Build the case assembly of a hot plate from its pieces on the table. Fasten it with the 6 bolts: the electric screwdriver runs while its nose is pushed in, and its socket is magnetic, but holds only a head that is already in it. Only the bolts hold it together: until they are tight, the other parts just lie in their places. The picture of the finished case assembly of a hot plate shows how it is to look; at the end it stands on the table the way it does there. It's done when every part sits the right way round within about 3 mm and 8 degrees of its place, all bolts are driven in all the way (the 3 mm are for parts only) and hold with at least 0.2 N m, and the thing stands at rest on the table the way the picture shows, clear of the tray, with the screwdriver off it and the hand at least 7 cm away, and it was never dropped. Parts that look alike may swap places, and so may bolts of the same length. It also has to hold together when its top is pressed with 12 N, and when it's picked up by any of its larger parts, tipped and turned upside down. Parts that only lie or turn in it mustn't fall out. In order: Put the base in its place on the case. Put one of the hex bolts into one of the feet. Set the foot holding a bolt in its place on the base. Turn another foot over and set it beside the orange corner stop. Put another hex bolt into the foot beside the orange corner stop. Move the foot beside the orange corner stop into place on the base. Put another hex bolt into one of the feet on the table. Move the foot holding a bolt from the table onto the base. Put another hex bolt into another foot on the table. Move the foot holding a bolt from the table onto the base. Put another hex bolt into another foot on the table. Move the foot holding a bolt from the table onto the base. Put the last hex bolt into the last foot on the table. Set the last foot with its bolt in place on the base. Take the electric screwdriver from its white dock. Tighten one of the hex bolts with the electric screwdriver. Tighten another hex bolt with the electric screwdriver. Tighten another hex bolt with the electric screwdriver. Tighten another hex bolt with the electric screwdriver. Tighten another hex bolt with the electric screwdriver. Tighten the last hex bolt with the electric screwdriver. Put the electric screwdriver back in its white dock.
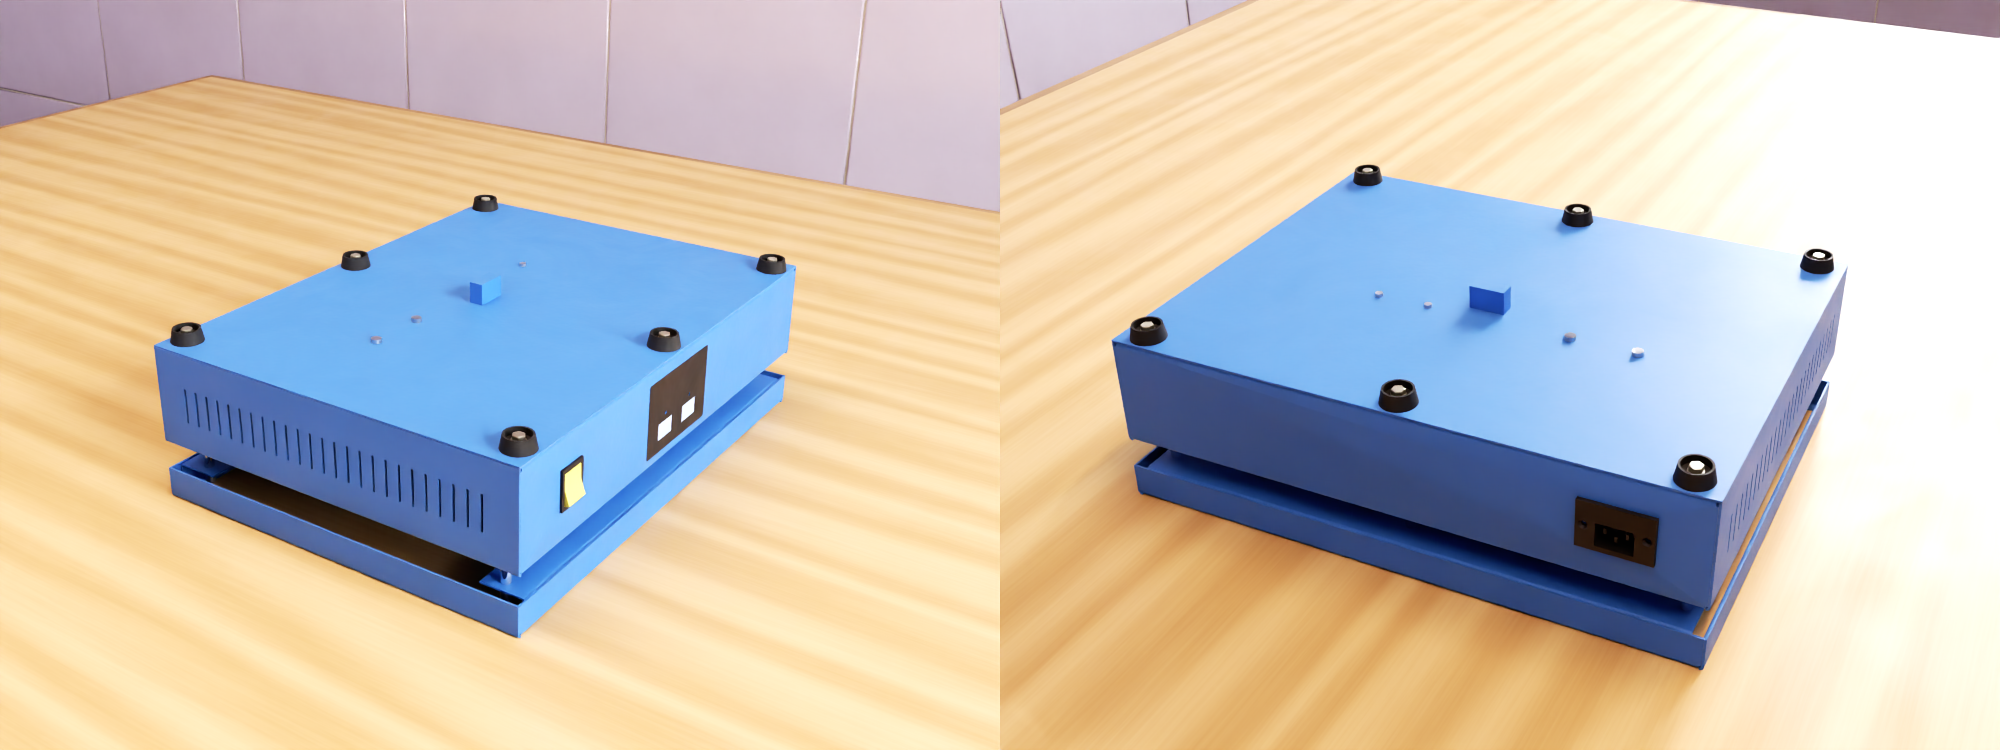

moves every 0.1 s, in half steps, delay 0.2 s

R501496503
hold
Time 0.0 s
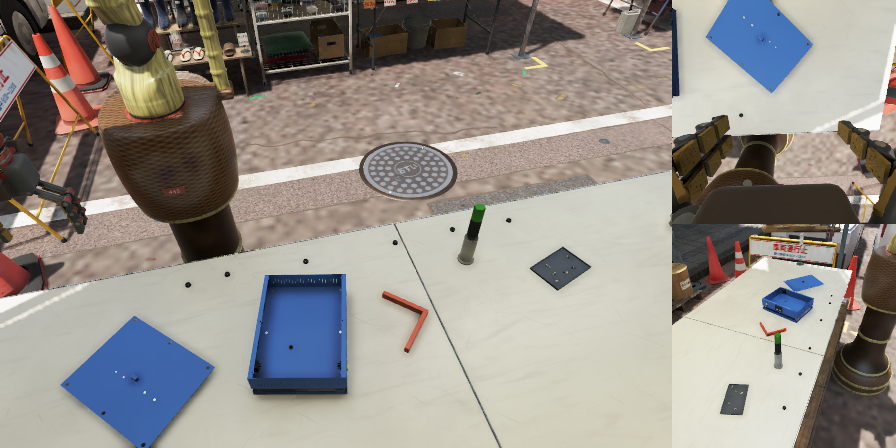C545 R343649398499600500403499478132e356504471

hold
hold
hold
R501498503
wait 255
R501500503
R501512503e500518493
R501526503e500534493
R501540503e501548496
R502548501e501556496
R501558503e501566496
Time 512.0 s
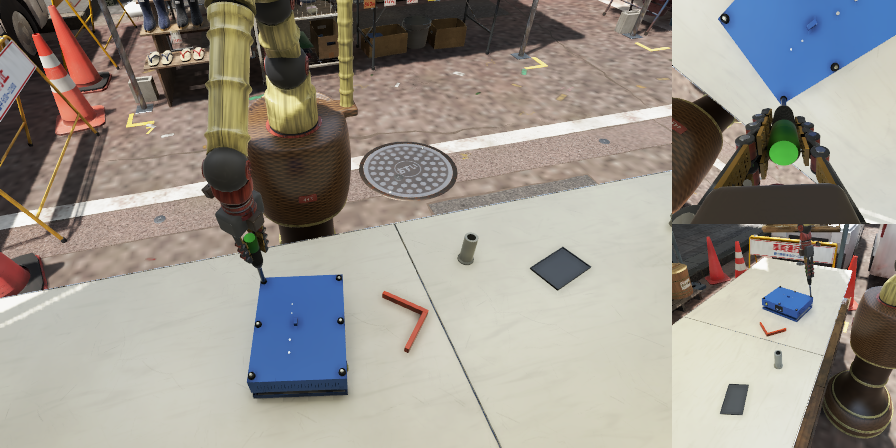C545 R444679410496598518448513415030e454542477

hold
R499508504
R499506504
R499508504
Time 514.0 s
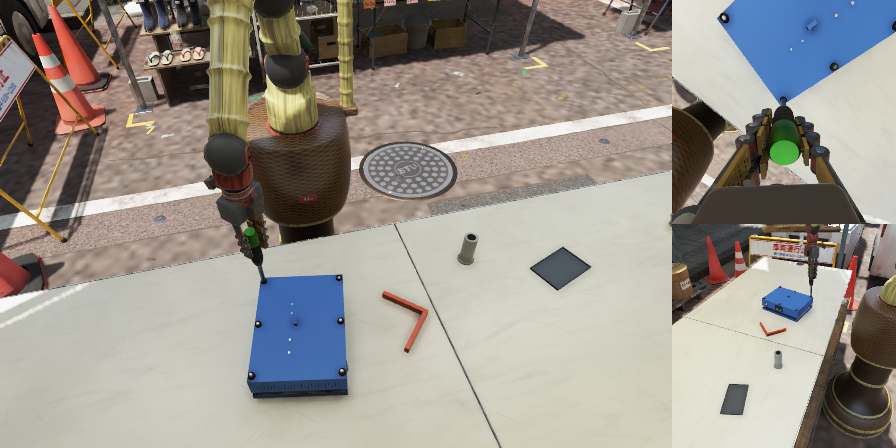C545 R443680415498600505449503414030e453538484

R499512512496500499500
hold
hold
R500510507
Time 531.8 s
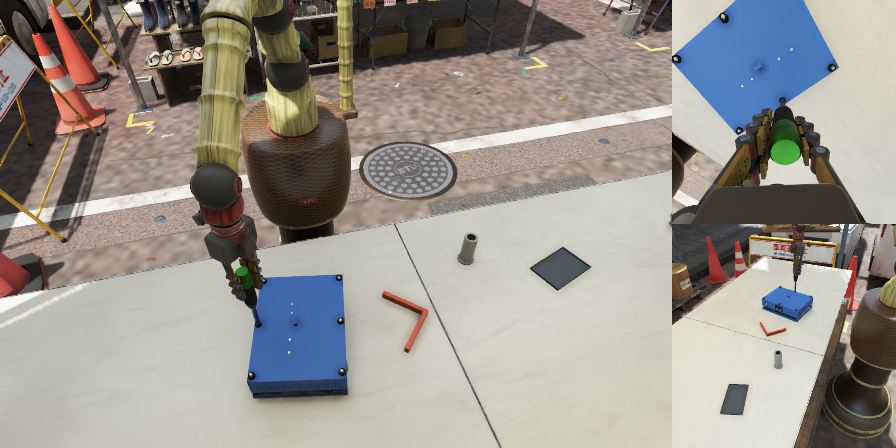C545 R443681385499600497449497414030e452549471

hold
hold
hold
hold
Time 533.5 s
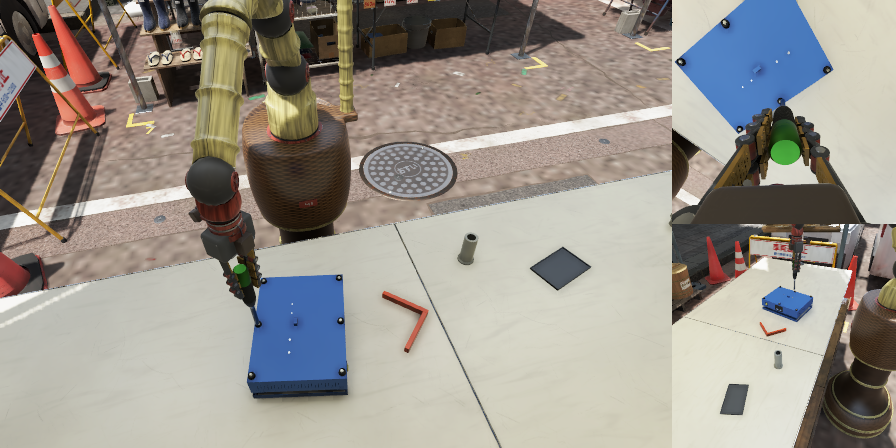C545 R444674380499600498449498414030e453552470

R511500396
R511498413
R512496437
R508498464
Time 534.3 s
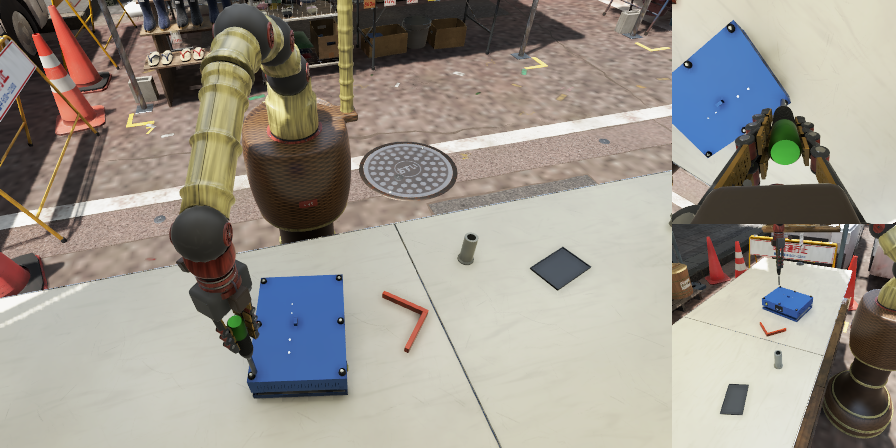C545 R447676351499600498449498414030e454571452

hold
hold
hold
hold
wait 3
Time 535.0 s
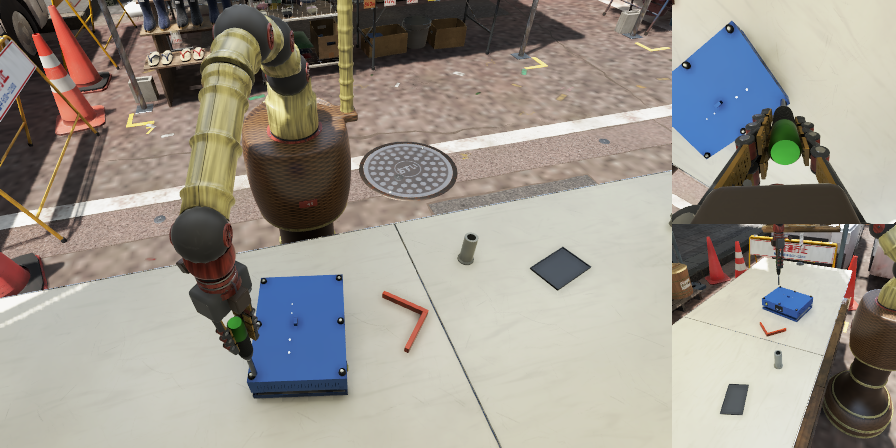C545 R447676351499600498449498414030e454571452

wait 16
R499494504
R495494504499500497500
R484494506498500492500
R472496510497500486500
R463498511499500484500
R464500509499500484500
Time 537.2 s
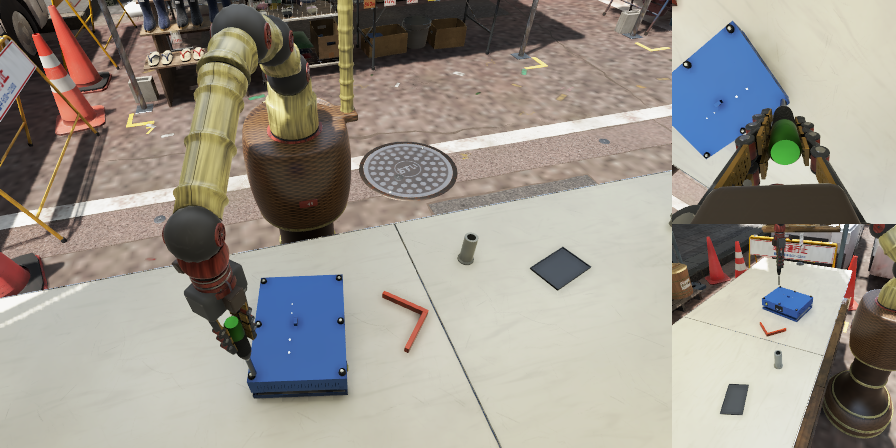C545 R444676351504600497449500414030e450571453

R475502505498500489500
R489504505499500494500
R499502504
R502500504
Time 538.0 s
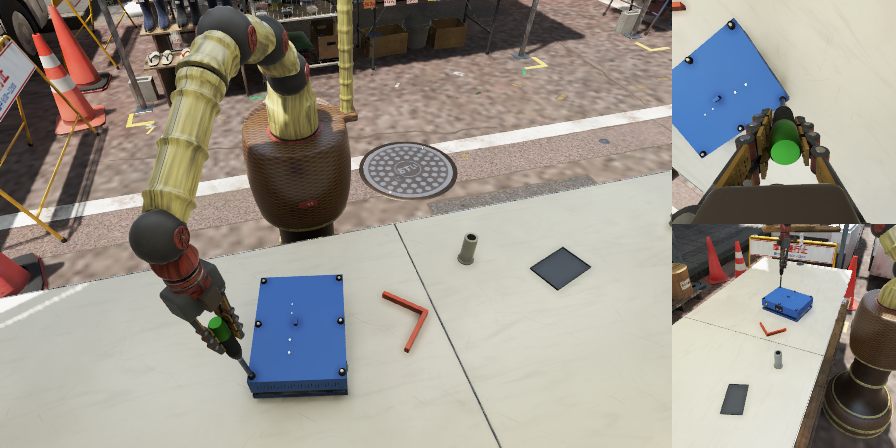C545 R438678353512599497449503414030e445572453

hold
R503494502
hold
hold
hold
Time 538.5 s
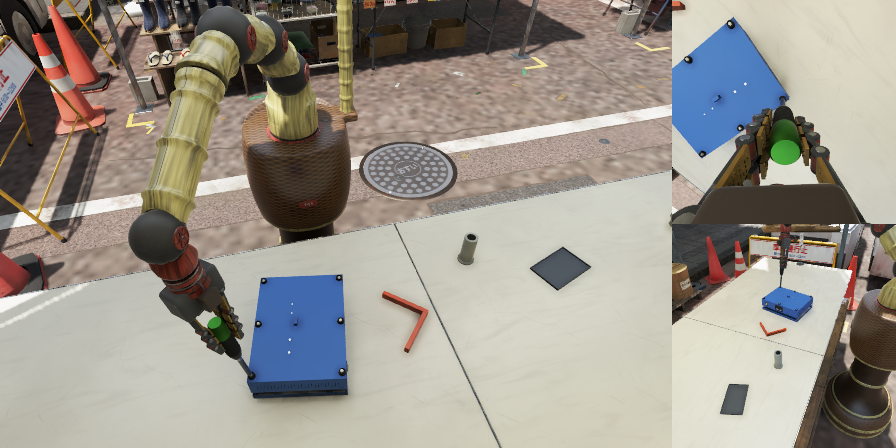C545 R438679353512599497449503414030e445572453

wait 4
R501492503
hold
hold
R502494504
R502496504
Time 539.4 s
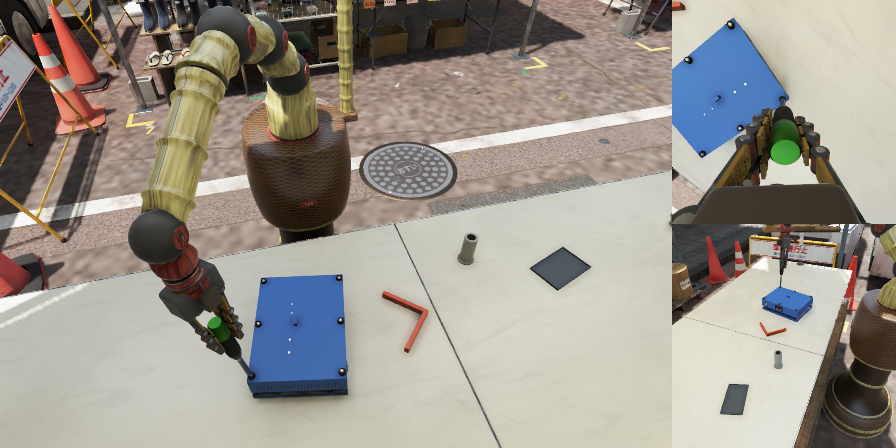C545 R438678353512599497449503414030e445572453

hold
R502496504
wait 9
R503498502
R503504502
R503510502
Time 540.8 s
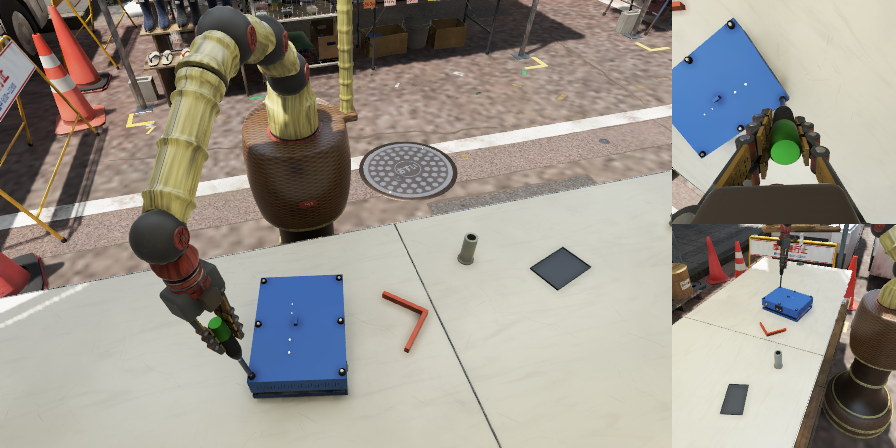C545 R438679353512599497449503414030e445572453

R502512504
hold
R502510504500500500500
R505510503
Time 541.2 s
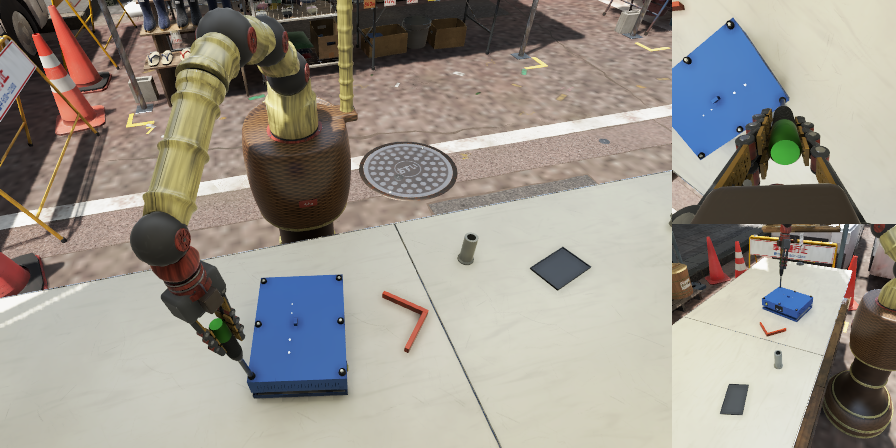C545 R438680352512599496449503414030e445573453

R505510503
R505510503
R502510504
R502510504
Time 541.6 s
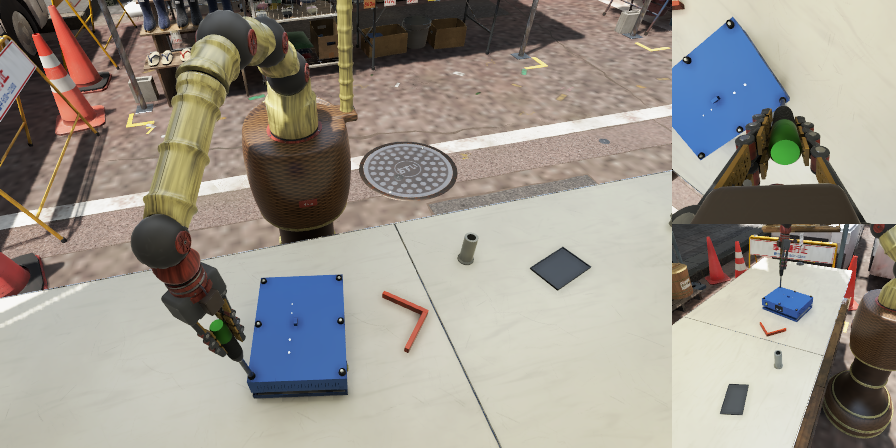C545 R439680352512599497449504414030e445573452

hold
hold
hold
hold
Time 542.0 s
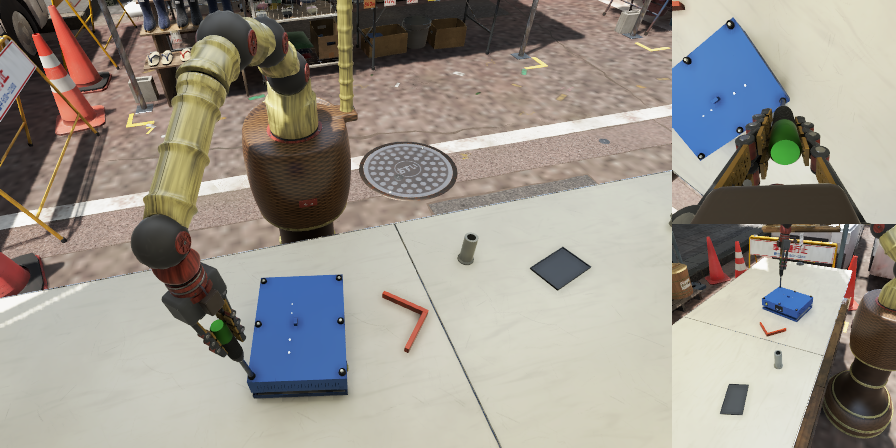C545 R439681352513599497449504414030e445574452

hold
hold
R507510505498502503500
R514510505498502511500
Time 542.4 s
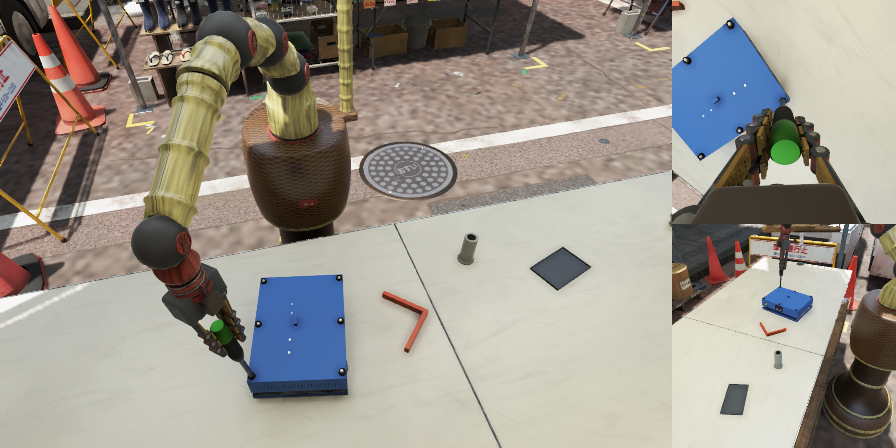C545 R439681352513599497449504414030e445574452

R521510505499500516500
R524510504499500516500
R519512504498500513500
R517512504498500511500
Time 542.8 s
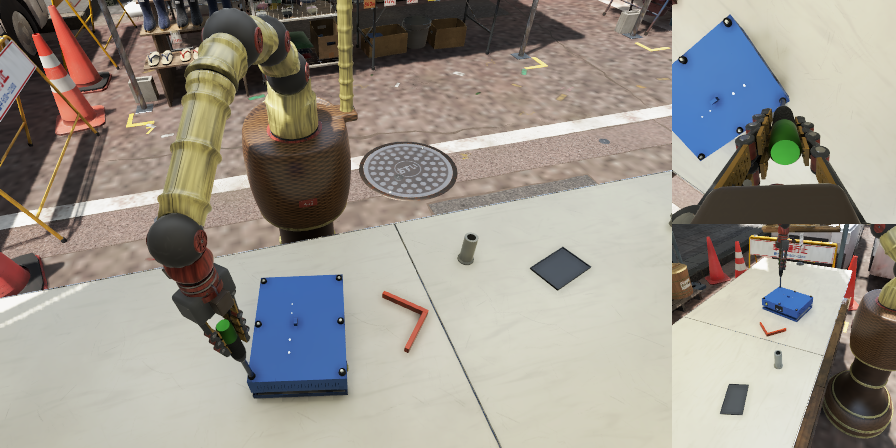C545 R441681352505600497449500414030e448573452

R509512504498500506500
hold
hold
hold
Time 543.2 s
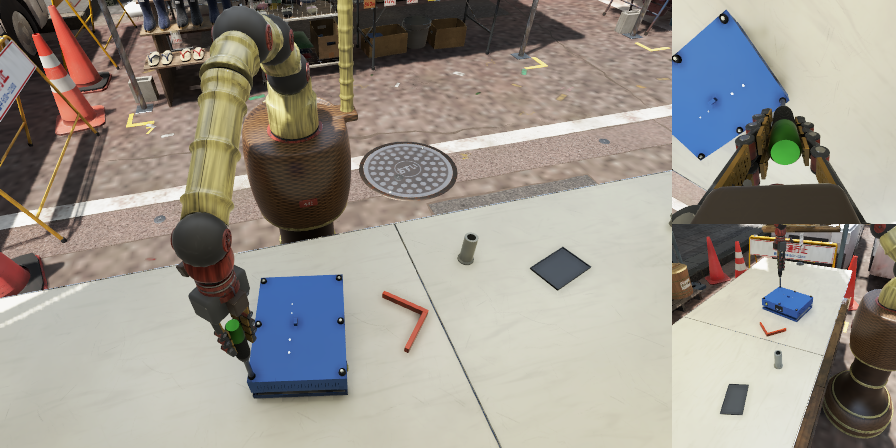C545 R444681352498600497449497414030e452572452

R502512504
hold
R502512504
hold
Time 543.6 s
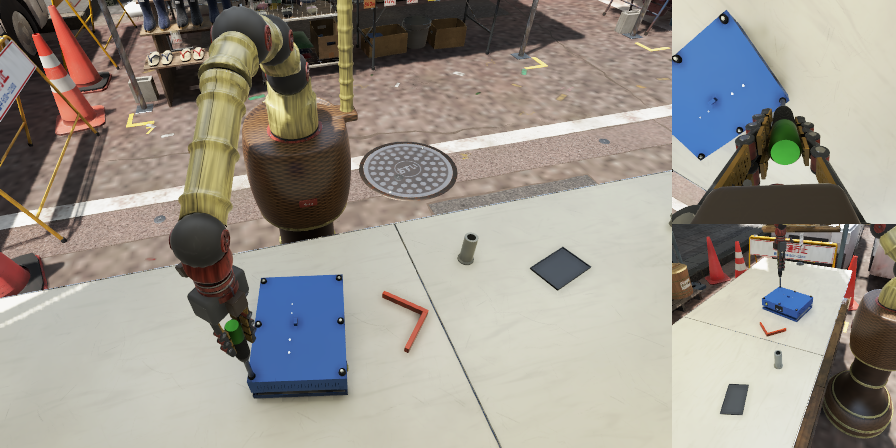C545 R444681352499600497449497414030e452572452

R501514506
hold
hold
R502512504
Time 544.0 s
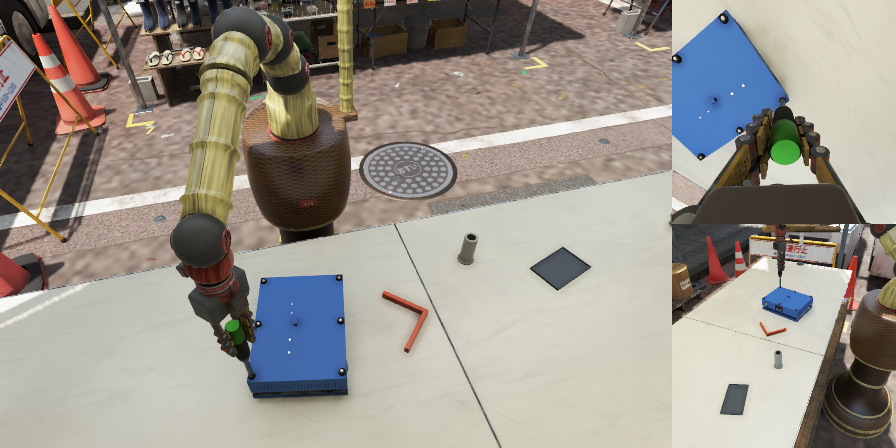C545 R444681352499600497449497414030e452572452

hold
hold
hold
R501514506
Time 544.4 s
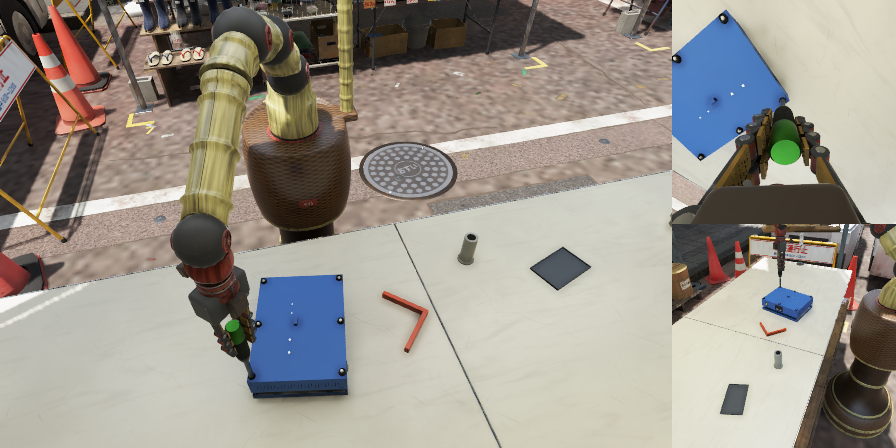C545 R444681352498600497449497414030e452572452

hold
hold
R502512504
hold
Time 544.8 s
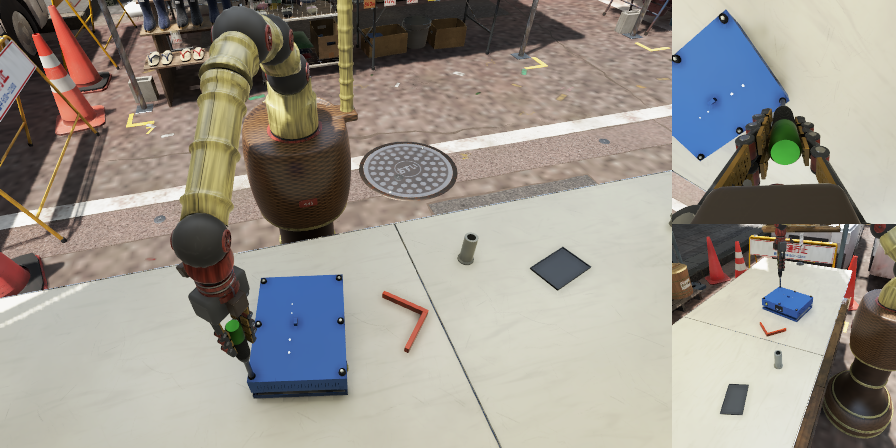C545 R444681352499600497449497414030e452572452

hold
hold
R501512506
hold
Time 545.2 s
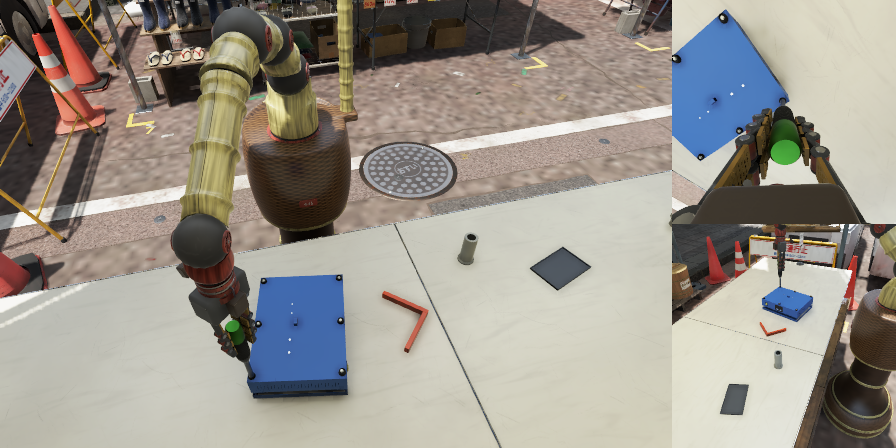C545 R444681352498600497449497414030e452572452

R502514504
hold
hold
hold
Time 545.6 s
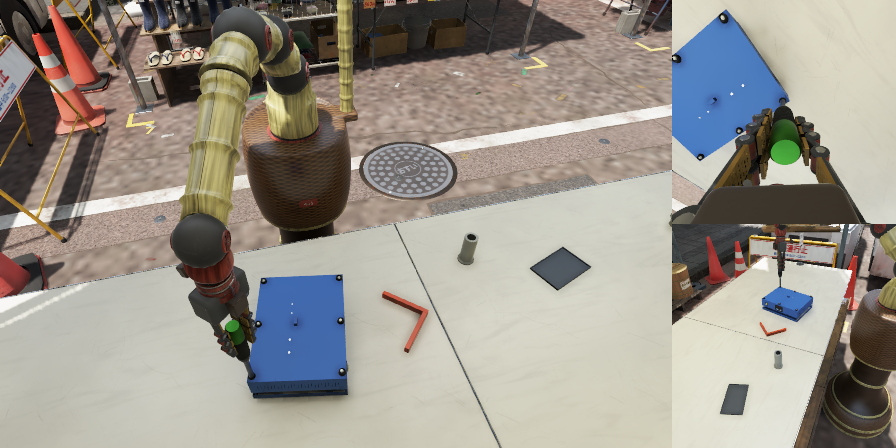C545 R444681352499600497449497414030e452572452

hold
hold
hold
R502512504
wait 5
Re501520496
hold
R501510506
R501502506
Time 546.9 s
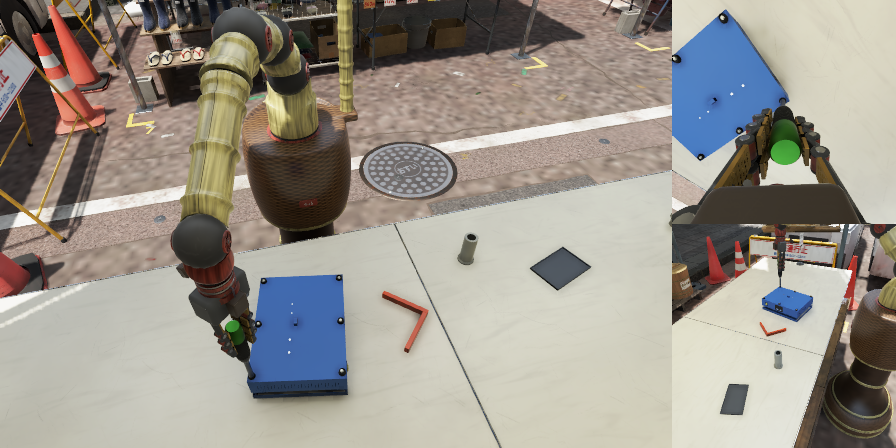C545 R444681352498600497449497414030e452573452

R504488505
R511468505
R527456507
R560454508
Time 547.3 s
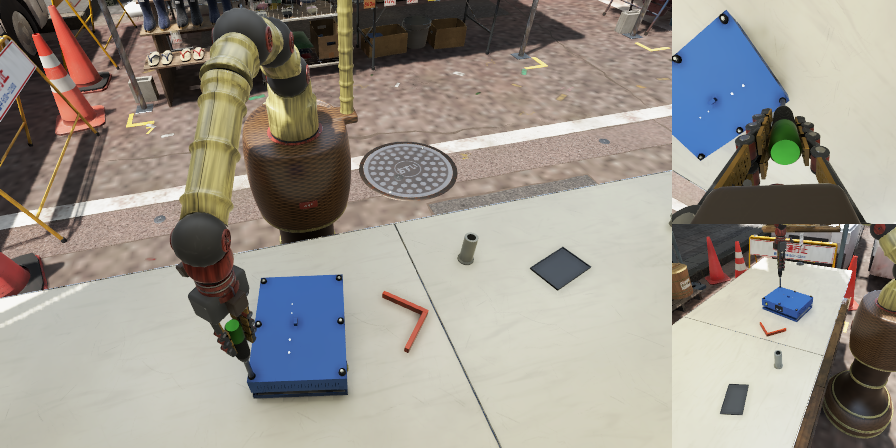C545 R444680352499600497449497414030e453573453

R587472511
R606490508
R611494501
R609496500
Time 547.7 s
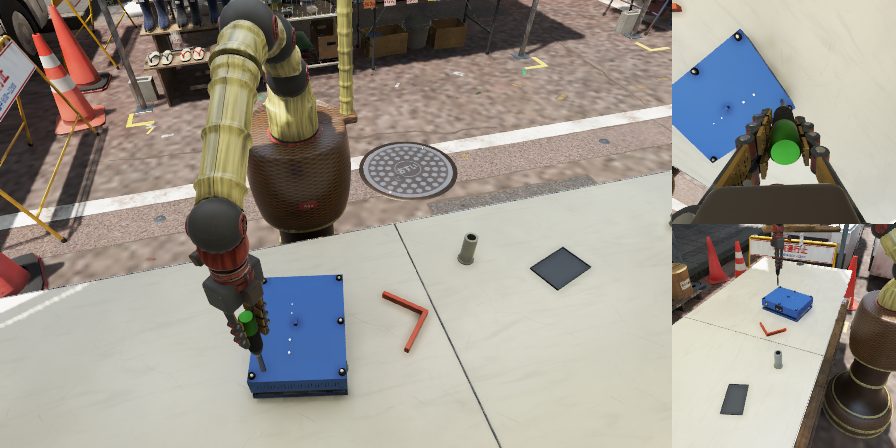C545 R457674353499600496449496414030e460569455

R605496499
R603494503
R599494505
R587496504
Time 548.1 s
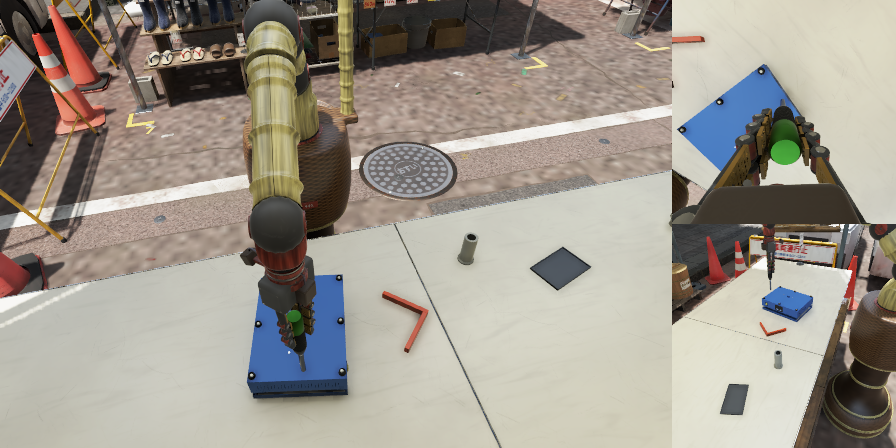C545 R476674352498600497449496414030e468570455

R568502503
R543504501
R523504501
hold
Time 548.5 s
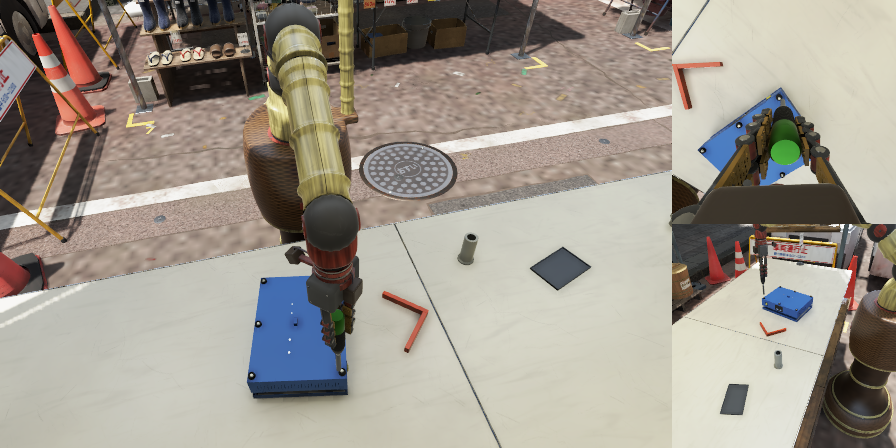C545 R494675352498600496449496414030e477572454

R499498504
hold
hold
hold
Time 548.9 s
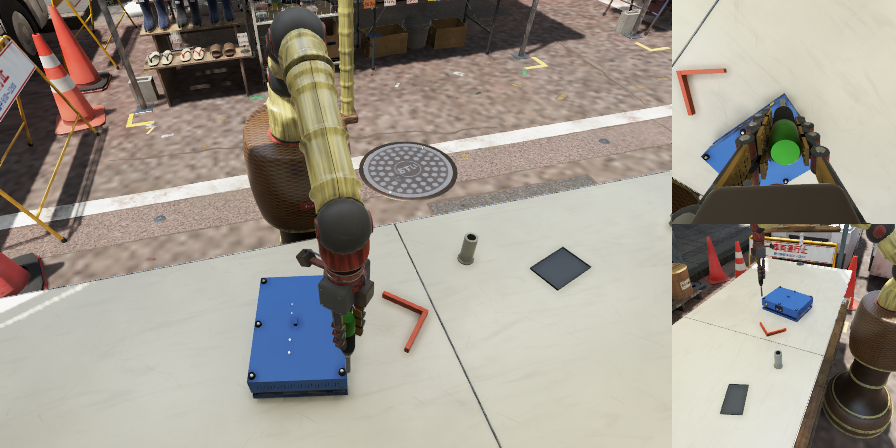C545 R497676352499600496449496414030e478573454

hold
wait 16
R493494503
R488492504499500497500
R477492506498500492500
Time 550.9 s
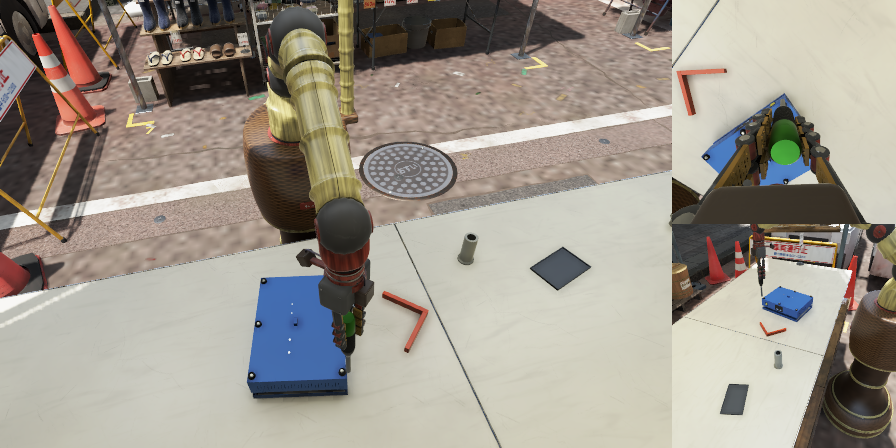C545 R498676352499600496449496414030e478573454

R466496511496500485500
R461498514495500482500
R461500517496500481500
R469502513497500486500
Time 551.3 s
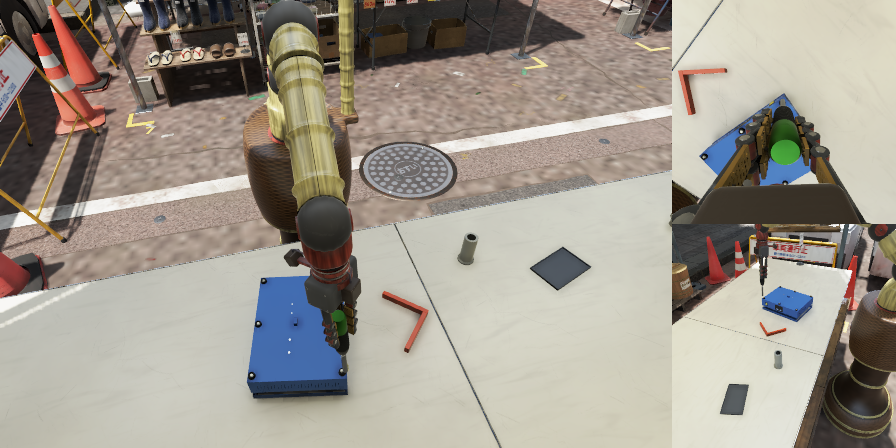C545 R493676353506600494449498414030e475571455

R482504509498500492500
R494506505
R499504504
R499500504
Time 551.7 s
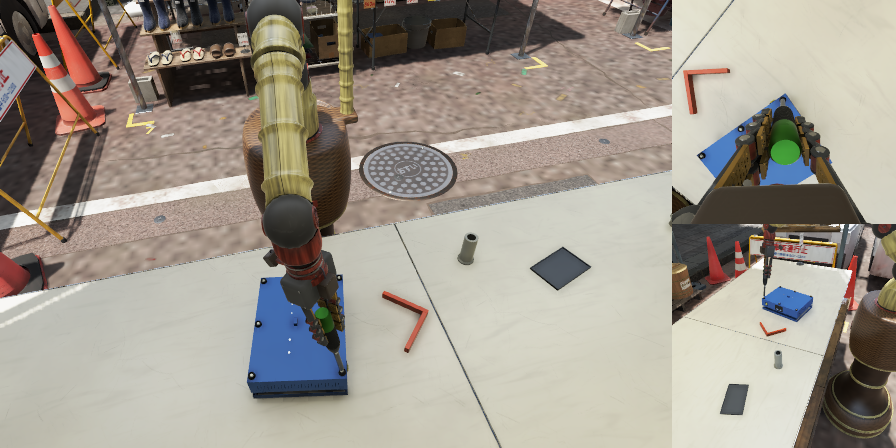C545 R488678355514599493449501414030e468567457

R499498504
hold
hold
hold
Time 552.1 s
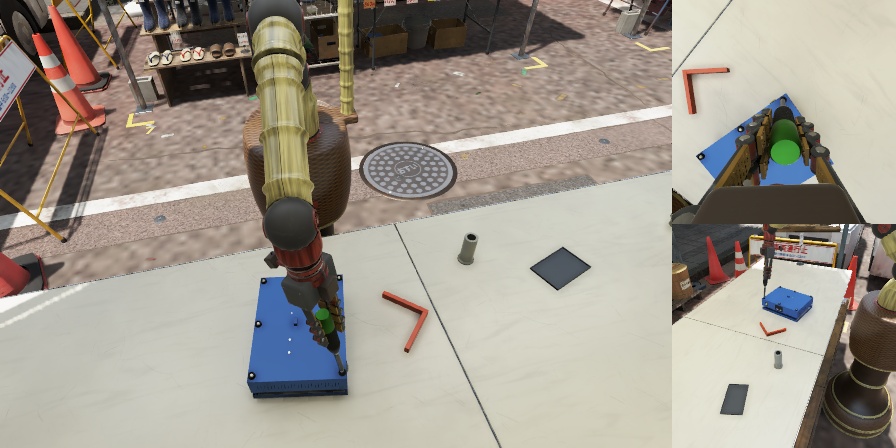C545 R488679356514599493449501414030e468567457

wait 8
R498492503
hold
R497492501
R498496499
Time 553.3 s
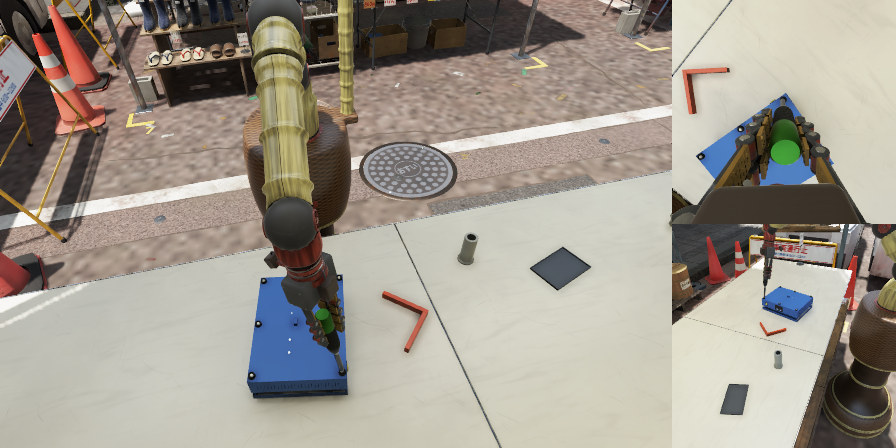C545 R488679356514599493449501414030e468567458

hold
R499498502
hold
hold
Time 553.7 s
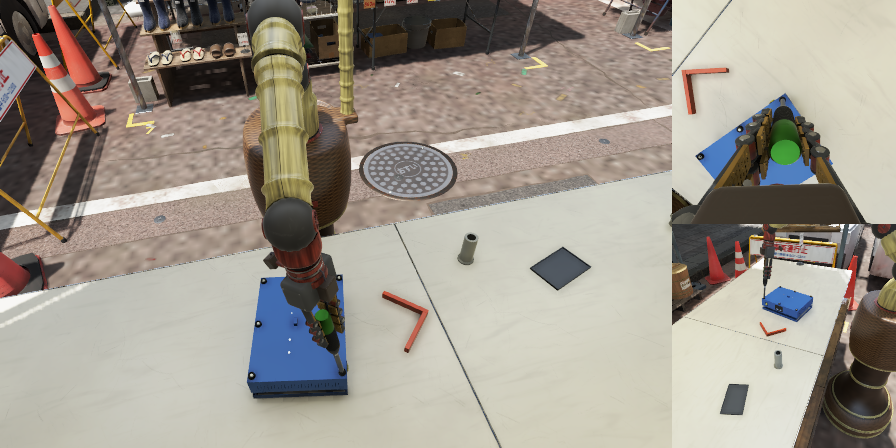C545 R488679355514599493449501414030e468568457

hold
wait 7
R499500502
R502506501
R502510501
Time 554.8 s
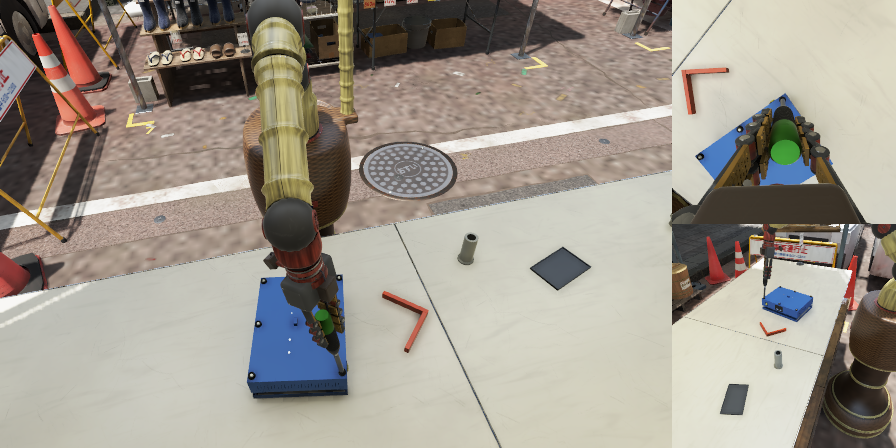C545 R488679355514599493449501414030e468568457

R502510501
R501508503
R501510503
R501510503
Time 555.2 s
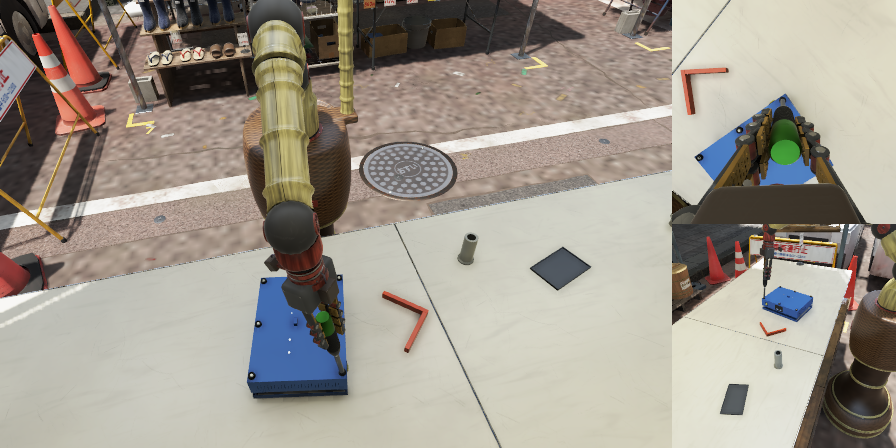C545 R488680355514599493449501414030e469569456

R501510503
R501510503
R499510502
hold
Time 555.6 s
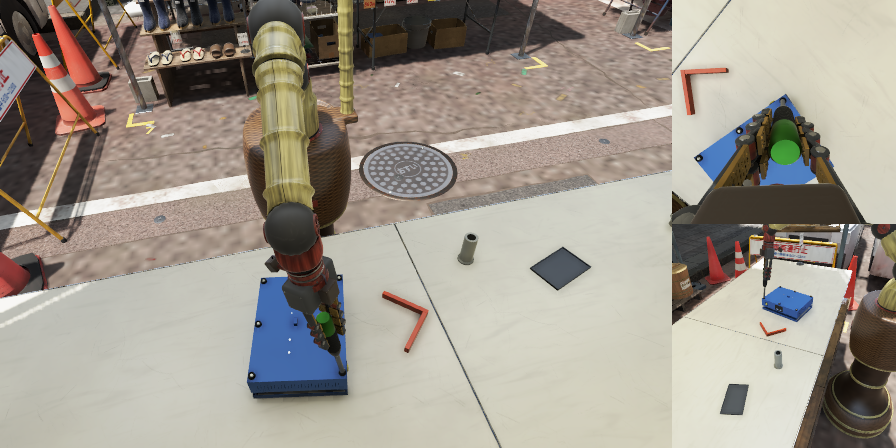C545 R489681355514599493449501414030e469569456

hold
hold
hold
hold
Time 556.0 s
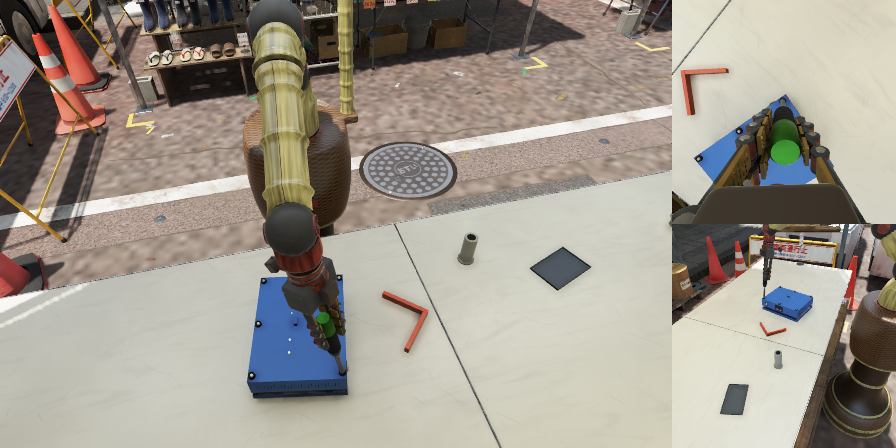C545 R489681355514599493449502414030e469570456

hold
hold
R503510502501500503500
R512510501500500510500
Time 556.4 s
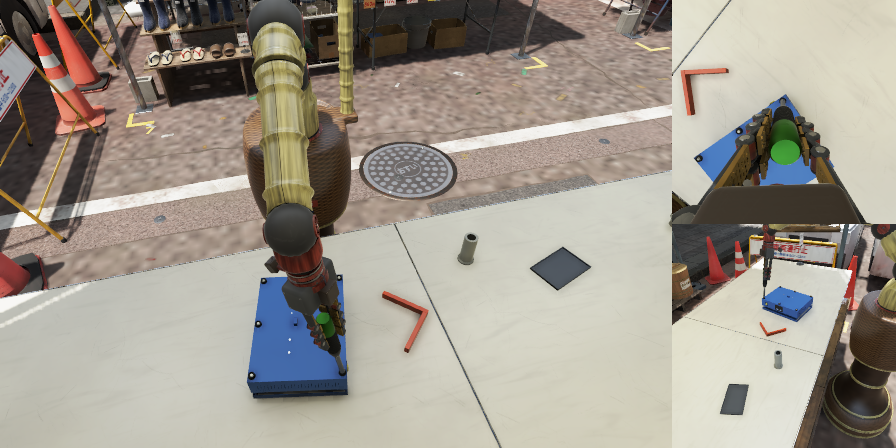C545 R489681355515599493449502414030e469570455

R519508501501500516500
R522510500503500517500
R520510499503500514500
R517510500504500512500
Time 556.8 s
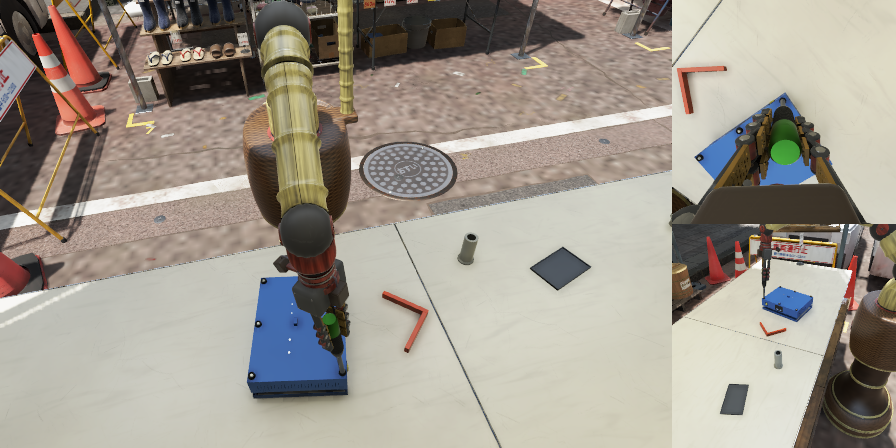C545 R491681354507600495449499414030e472571455

R512512501502500508500
hold
hold
hold
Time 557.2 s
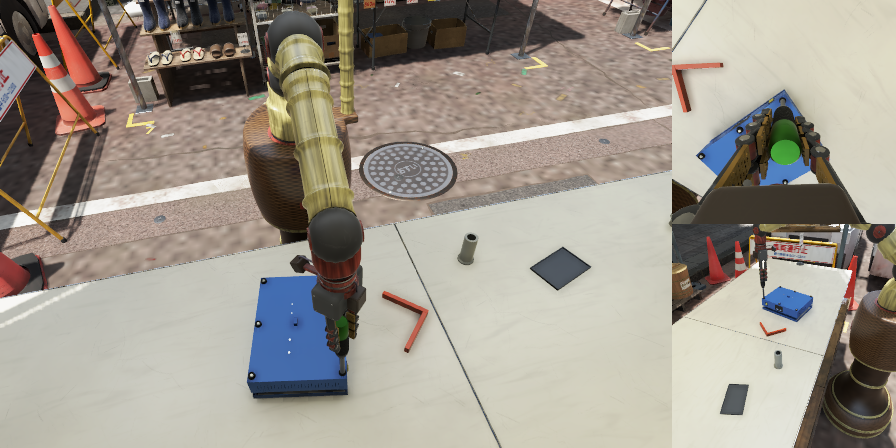C545 R494681353498600498449497414030e477575453

hold
R501512503
R499514504
hold
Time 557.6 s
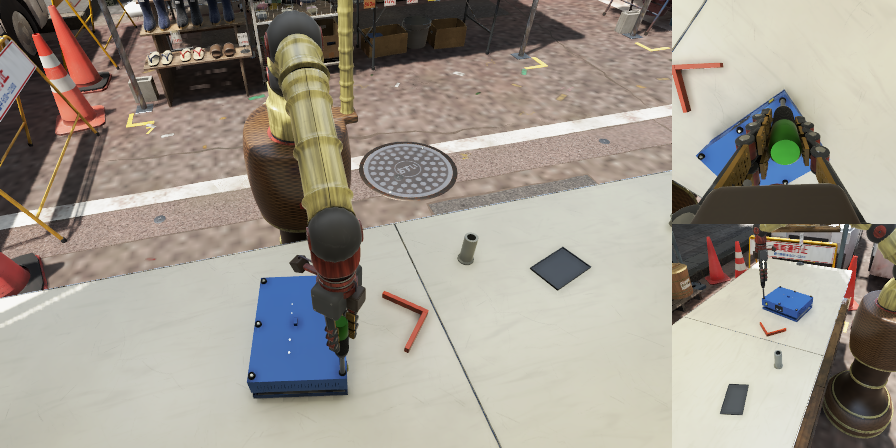C545 R494681353499600497449497414030e477575452

R499512504
hold
hold
R499512504
